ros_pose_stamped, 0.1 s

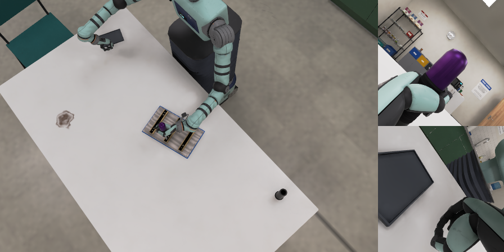R 503 -324 34, 11 25 -96, -92 39 0, 0, tips 15 33 90, 16 44 91, 5 37 58. L 618 330 192, 46 -88 12, -88 -47 -7, 0, tips 30 -53 87, 16 -28 65, 5 -26 63. Base. Camera 829 980 1909, -19 -29 -94, -76 64 -5
right_pose: {position: {x: 0.5026, y: -0.3240, z: 0.0335}, orientation: {x: -0.550, y: 0.824, z: 0.073, w: 0.113}}
right_gripper: {position: 0.0000}
right_thumb: {thumb_x: 0.0148, thumb_y: 0.0334, thumb_z: 0.0903}
right_index: {index_x: 0.0162, index_y: 0.0444, index_z: 0.0913}
right_middle: {middle_x: 0.0049, middle_y: 0.0369, middle_z: 0.0577}
left_pose: {position: {x: 0.6183, y: 0.3297, z: 0.1919}, orientation: {x: 0.556, y: -0.366, z: 0.653, w: 0.363}}
left_gripper: {position: 0.0000}
left_thumb: {thumb_x: 0.0303, thumb_y: -0.0527, thumb_z: 0.0869}
left_index: {index_x: 0.0163, index_y: -0.0282, index_z: 0.0653}
left_middle: {middle_x: 0.0045, middle_y: -0.0258, middle_z: 0.0631}
base: {forward: 0.0000, left: 0.0000, turn_left: 0.000}

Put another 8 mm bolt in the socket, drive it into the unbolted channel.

right_pose: {position: {x: 0.5063, y: -0.2748, z: 0.0465}, orientation: {x: -0.536, y: 0.820, z: 0.108, w: 0.166}}
right_gripper: {position: 0.0005}
right_thumb: {thumb_x: 0.0148, thumb_y: 0.0342, thumb_z: 0.0901}
right_index: {index_x: 0.0168, index_y: 0.0429, index_z: 0.0904}
right_middle: {middle_x: 0.0049, middle_y: 0.0370, middle_z: 0.0577}
left_pose: {position: {x: 0.6160, y: 0.3244, z: 0.2131}, orientation: {x: 0.553, y: -0.370, z: 0.649, w: 0.369}}
left_thumb: {thumb_x: 0.0277, thumb_y: -0.0639, thumb_z: 0.0795}
left_index: {index_x: 0.0166, index_y: -0.0363, index_z: 0.0414}
left_middle: {middle_x: 0.0054, middle_y: -0.0397, middle_z: 0.0471}
base: {forward: 0.0000, left: -0.0001, turn_left: 0.000}
